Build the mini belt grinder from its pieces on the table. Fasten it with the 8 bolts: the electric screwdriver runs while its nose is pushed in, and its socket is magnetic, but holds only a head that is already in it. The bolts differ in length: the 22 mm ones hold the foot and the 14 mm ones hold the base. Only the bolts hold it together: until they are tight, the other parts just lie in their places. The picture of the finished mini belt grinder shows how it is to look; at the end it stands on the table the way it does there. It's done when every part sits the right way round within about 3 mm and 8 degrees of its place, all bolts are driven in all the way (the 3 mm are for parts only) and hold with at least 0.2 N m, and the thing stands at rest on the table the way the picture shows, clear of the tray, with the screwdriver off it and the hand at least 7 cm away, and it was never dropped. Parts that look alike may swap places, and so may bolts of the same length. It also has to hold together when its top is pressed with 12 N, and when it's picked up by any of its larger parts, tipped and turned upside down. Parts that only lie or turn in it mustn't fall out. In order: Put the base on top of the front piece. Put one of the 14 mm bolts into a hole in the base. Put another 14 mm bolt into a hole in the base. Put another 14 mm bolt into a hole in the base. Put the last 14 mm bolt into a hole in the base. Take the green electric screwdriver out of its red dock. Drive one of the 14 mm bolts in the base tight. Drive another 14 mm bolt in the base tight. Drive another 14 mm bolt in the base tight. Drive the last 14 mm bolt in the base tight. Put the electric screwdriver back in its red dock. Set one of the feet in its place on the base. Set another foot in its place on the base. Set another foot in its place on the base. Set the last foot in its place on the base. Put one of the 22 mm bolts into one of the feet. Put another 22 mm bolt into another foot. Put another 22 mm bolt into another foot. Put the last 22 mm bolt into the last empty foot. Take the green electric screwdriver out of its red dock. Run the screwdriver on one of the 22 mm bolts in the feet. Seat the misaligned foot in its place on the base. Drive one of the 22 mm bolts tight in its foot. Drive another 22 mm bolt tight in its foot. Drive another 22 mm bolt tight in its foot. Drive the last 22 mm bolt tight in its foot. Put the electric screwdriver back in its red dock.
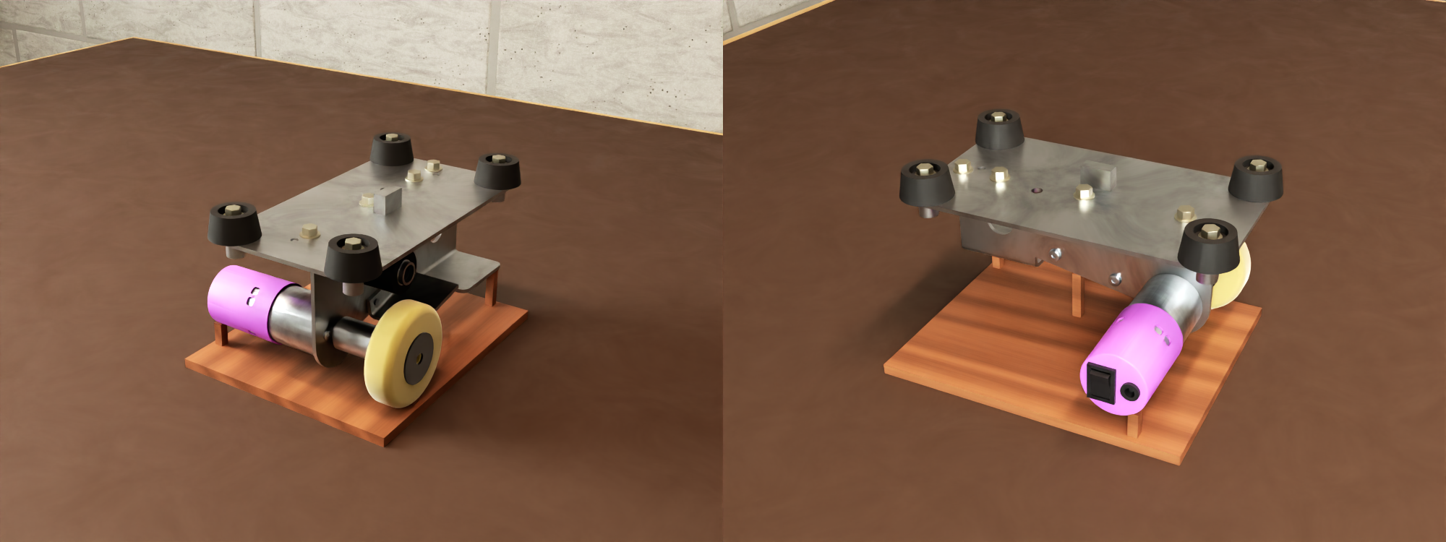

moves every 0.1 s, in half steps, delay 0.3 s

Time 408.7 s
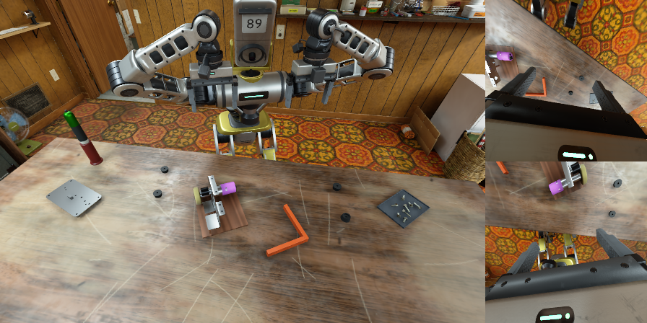C543 R479587402500600500402500480110e416566407 L550587411500600500598500520110e608565438

hold
hold
hold
hold
hold
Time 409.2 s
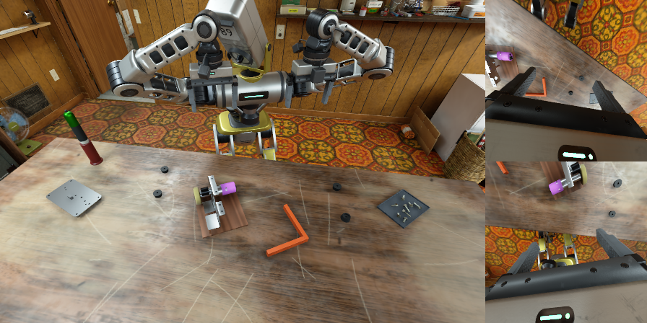C543 R479587402500600500402500480110e416566407 L550587411500600500598499520110e608565438

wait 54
R498500497500502500500
R491498489500506500500e489494512
R478496478500512500460e481490522
R462490468500520500460e472488530
R446488459500528500460e465488538
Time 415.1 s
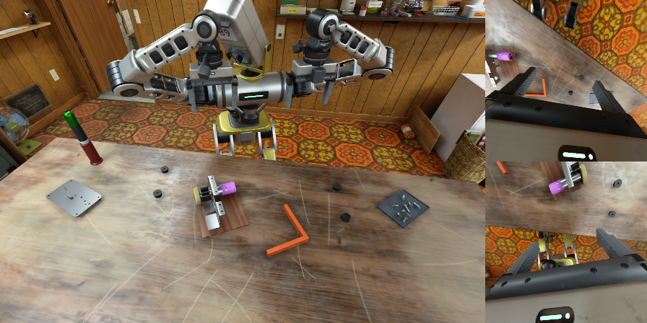C543 R479587402500600500402500481110e416566407 L550587411500600500598500520110e608565438

R429486451500536500460e460486548
R417486447500540500500e462486554
R412490450498540501500e465488552
R411494456498540501500e469492547
R409498460498540501500e473496542
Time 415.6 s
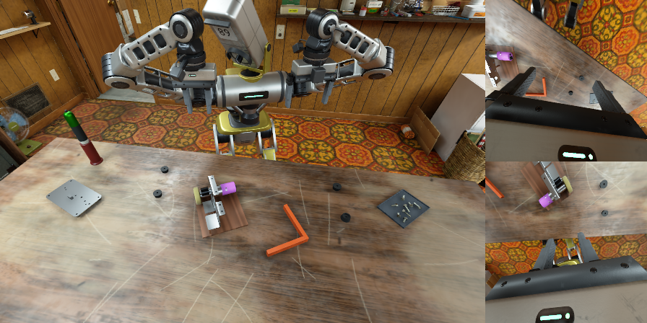C543 R467584393500600500400500502031e408563416 L550587411500600500598500520110e608565438

R405502462500542500500e477500537
R405506465500540500500e479504530
R404510468499540503500e481506525
R402512469499542503500e483508518
R402512469499542503500
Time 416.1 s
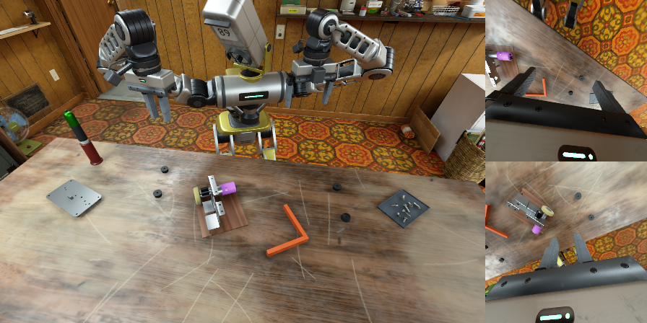C543 R443583381501600500408500539031e400561428 L550587411500600500598500520110e608565438

R406516471498540501500e487512509
R410520476498540501500
R406526478498540501500
R402536479501542502500
R404540482501542502500
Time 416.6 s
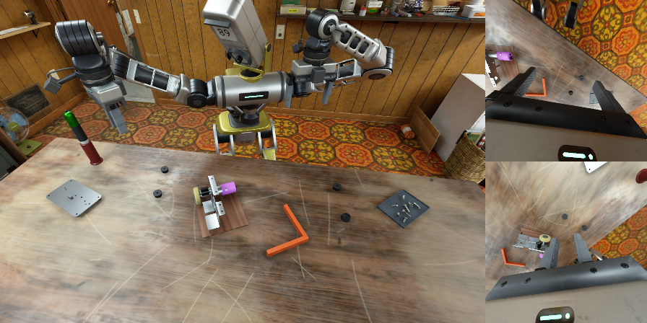C543 R419586374500600501426500568031e395564433 L550587411500600500598500520110e608565438

R409540486499540503500e486536493
R412546486499540503500e484544487
R412554486500542500500e484548487
R415556491500540500500e486546490
R421560497499540503500
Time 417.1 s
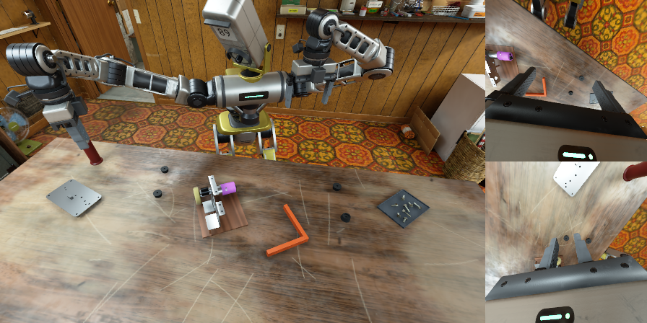C543 R392595368500600500460500592031e391572433 L550587411500600500598500520110e608565438

R424568498499540503500
R427574498498542501500
R432578502500540500500
R440580506500538500500
R448586508498540501500
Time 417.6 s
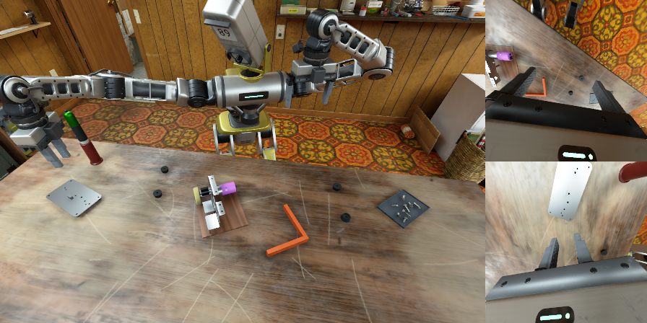C543 R369611366500600501497499600031e387583430 L550587411500600500598500520110e608565438

R453588509498540501500e488544508
R468578509500532500500
R479562509500524500500
R491540504498514501500
R495524503500508500500
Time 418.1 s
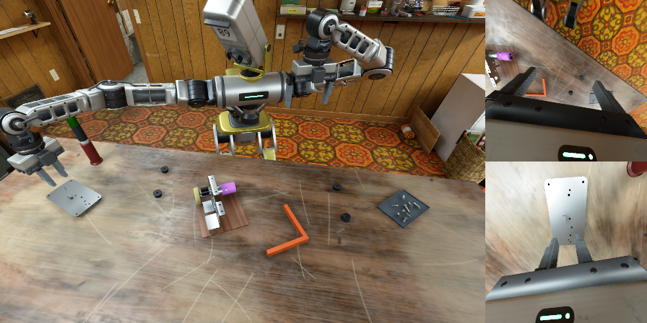C543 R354634368500600500534500594031e385592431 L550587411500600500598500520110e608565438

hold
hold
hold
hold
hold
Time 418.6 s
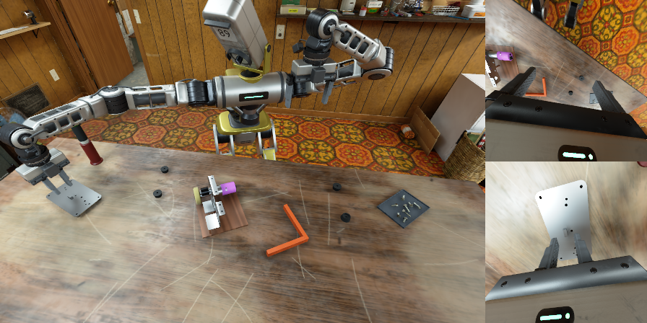C543 R351644370500600501546499589031e384596433 L550587411500600500598499520110e608565438

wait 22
R500502500
R500510500
R502520499
R502532499
R503538498499500503500
R502538499
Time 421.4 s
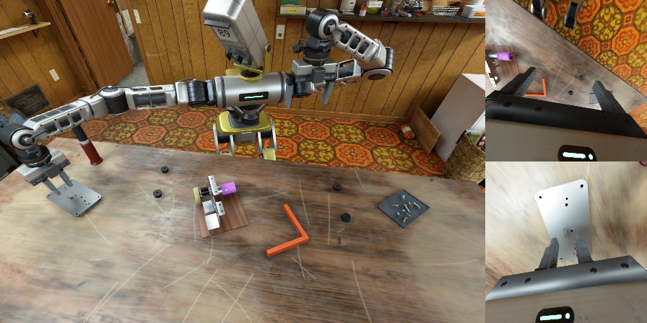C543 R351645369500600501546499589031e384596433 L550587411500600500598500520110e608565438

R501532497
R501522497
R500512500
hold
R500502500
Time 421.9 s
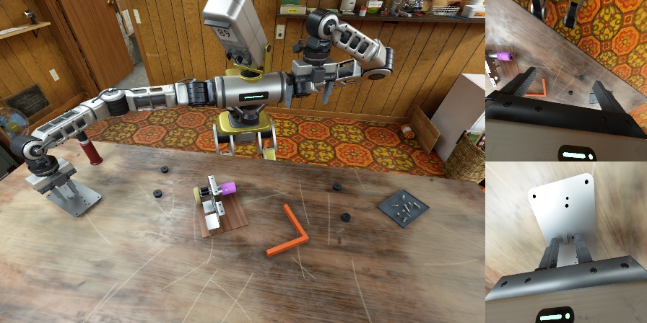C543 R351654369499600501546500589031e383598434 L550587411500600500598499520110e608565438

R502500499500500500470
R500500500
hold
hold
hold
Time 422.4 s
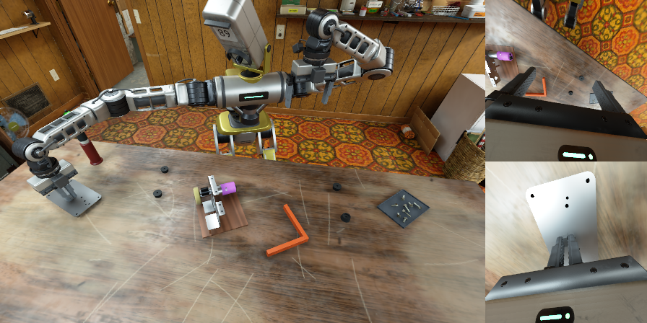C543 R351655369499600500546500589007e383599434 L550587411500600500598499520110e608565438

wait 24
R500498500
R500494500
R502484499
R505472497
R518458491500504500500
R529448486500506500500
R546446482500508500500
R558448479500510500500
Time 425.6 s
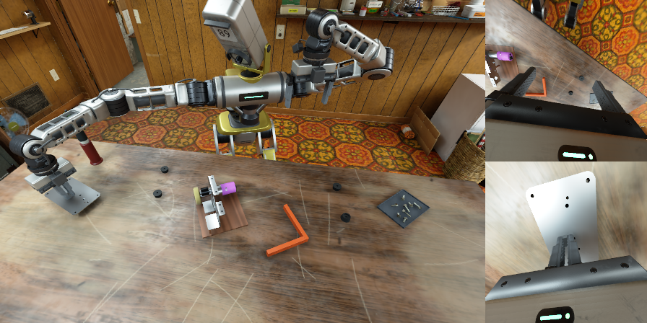C543 R351653369499600500546500589008e383598434 L550587411501600500598499520110e608565438

R569450478500512500500
R578454480500512500500
R584458483500512500500
R588462485501512497500
R589468486501514497500
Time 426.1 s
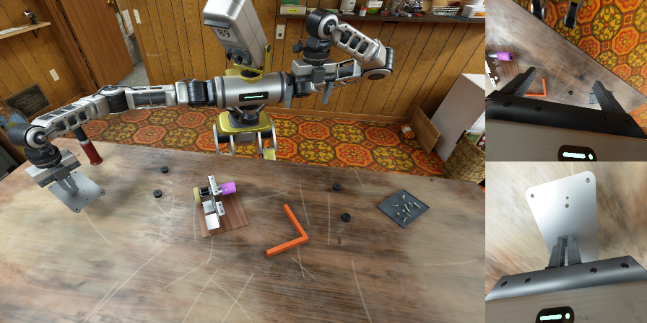C543 R366638363498600500554501584008e384595432 L550587411501600500598499520110e608565438

R591474485500514500500
R593478489500512500500
R597478494500512500500
R597480498500512500500
R598482500500512500500
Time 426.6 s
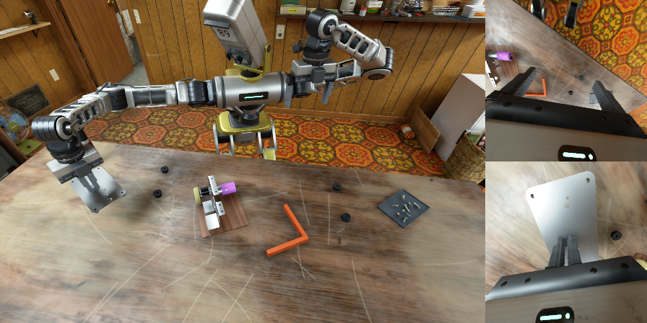C543 R390630359498600500564501577008e386592429 L550587411501600500598499520110e608565438

R594486500502514499500e517476479
R588488502502512499500
R586488503500512500500
R590490505500512500500
R595488506499512498500
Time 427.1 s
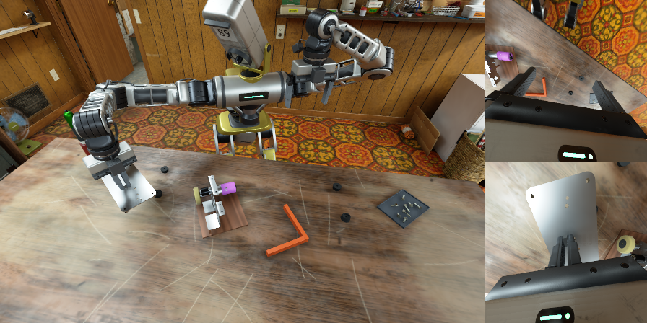C543 R416626358498600500573501568008e389587424 L550587411501600500598499520110e608565438

R595490506499514498500e531472470
R594492507502514499500
R595496509502512499500
R596498511500512500500
R595494514500512500500e548472468
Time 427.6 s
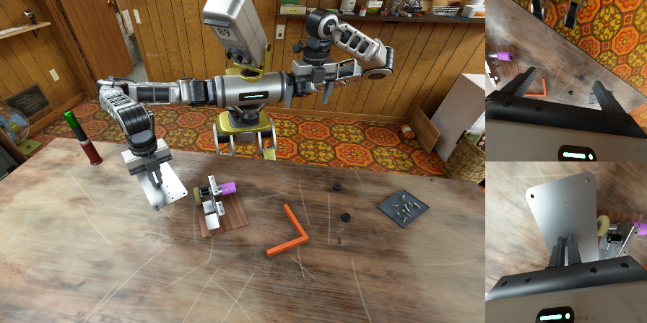C543 R441624360498600500581502559008e396581417 L550587411501600500598499520110e608565438

R595496516500512500500
R596498518500514500500
R591502519500514500500
R587504519500512500500e556480475
R586506525499512498500
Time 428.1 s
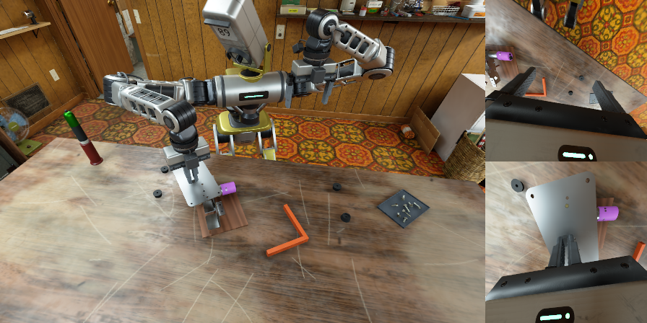C543 R464624363498600500586502550008e409575407 L550587411501600500598499520110e608565438

R586508532499512498500
R581508535502510499500
R571508535502510499500
R552506528500508500500e539486493
R532504520500506500500
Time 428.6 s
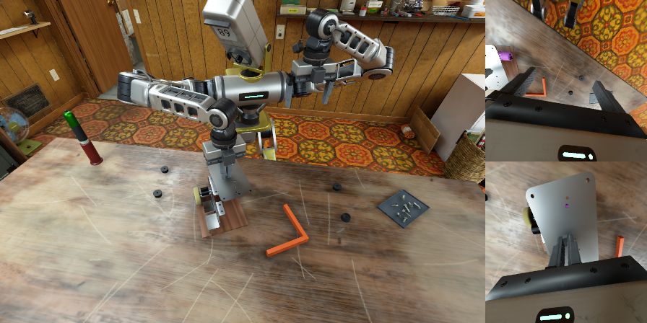C543 R490626370498600500592502538008e424570400 L550587411501600500598499520110e608565438

R514500510
R505498504
hold
hold
hold
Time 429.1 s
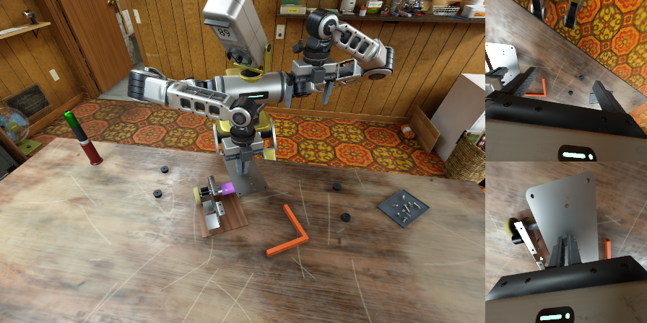C543 R500628376498600501594502533008e433567398 L550587411501600500598499520110e608565438

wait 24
R496498498
R488498493
R476498485
R459498474499500498500
R447500468
R442500467501500497500
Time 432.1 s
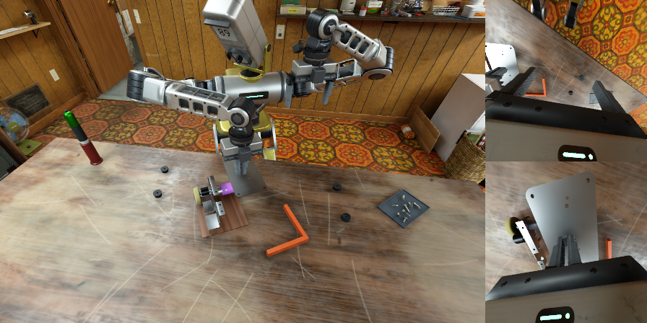C543 R498628375498600501594502533008e432568398 L550587411500600500598500520110e608565438

R445502467
R450506468
R460510472
R467512476
R475512483
